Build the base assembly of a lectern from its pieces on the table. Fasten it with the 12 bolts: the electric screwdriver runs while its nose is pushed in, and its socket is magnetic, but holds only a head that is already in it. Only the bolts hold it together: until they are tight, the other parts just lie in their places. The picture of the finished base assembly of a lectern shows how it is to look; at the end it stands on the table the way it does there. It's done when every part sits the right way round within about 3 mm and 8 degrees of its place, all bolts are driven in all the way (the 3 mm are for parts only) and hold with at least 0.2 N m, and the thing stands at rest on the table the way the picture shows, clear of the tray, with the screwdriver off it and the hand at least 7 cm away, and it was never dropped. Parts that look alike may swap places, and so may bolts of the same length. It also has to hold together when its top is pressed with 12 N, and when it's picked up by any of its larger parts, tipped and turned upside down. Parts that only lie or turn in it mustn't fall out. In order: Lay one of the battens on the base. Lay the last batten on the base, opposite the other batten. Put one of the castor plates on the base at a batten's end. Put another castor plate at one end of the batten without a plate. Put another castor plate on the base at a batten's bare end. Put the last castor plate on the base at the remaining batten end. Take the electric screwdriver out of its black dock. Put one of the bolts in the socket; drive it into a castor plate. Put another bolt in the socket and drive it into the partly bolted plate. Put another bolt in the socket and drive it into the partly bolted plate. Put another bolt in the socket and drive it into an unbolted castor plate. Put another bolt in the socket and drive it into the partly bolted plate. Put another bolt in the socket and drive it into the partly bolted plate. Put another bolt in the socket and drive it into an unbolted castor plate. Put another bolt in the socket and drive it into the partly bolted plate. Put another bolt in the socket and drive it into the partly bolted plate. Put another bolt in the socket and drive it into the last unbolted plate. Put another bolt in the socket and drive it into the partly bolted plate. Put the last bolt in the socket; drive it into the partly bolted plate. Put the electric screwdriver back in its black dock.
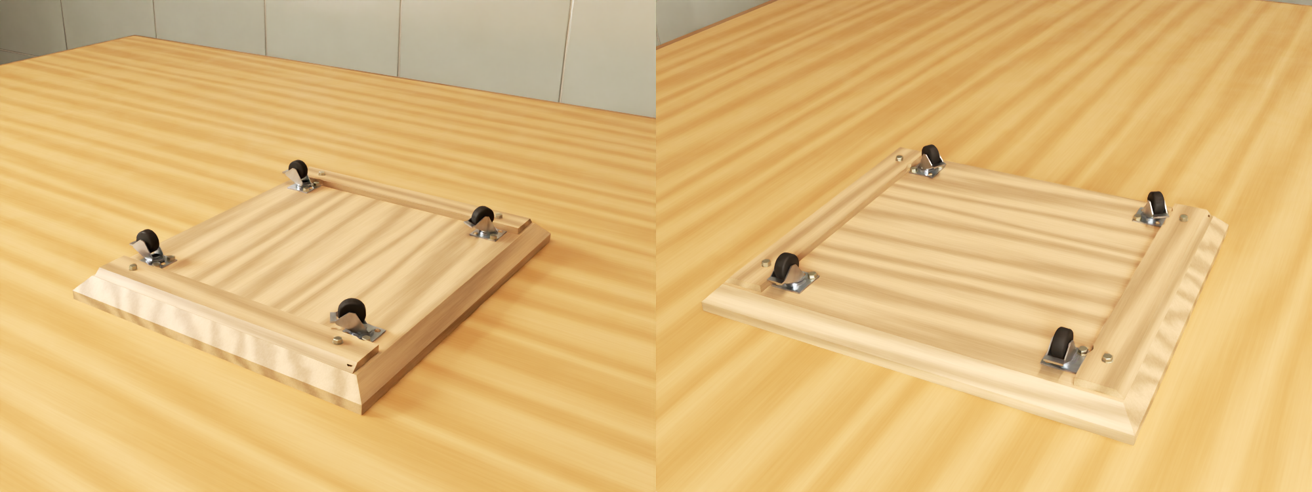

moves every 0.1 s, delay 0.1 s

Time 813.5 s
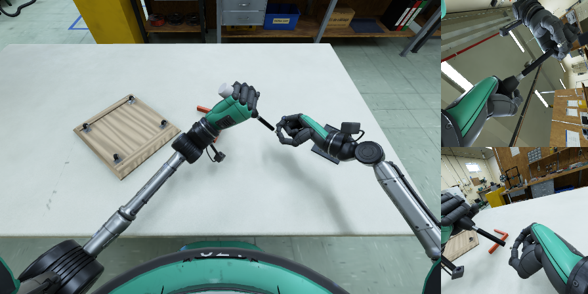C557 R538609331417555509505492600000t518541606i519553607m507545563r490543556l478542551e597588221 L516577345536478590427553543000t535436602i520463568m506464568r491468564l478469561e429600246 E500552

hold
hold
Rt501506496 Lm500492492
hold
hold
Ri501496498
Lr499491491
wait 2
L500502500496497500500
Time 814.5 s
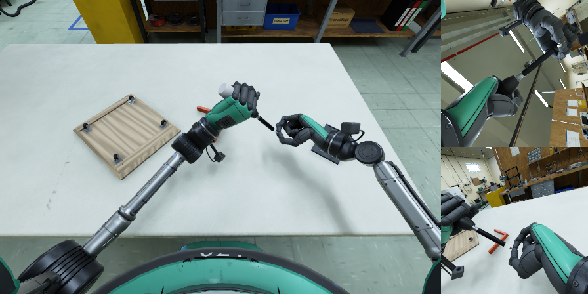C557 R538609331417555509505492600000t518541606i519554607m507545563r490543556l478542551e597588221 L516577345536478590427553543000t535436602i520463568m506464568r491468563l478469561e429600246 E500552

L500506501492493500500m499491492
L500508501490490500500
L500508501490490501500
L501505500493493501500
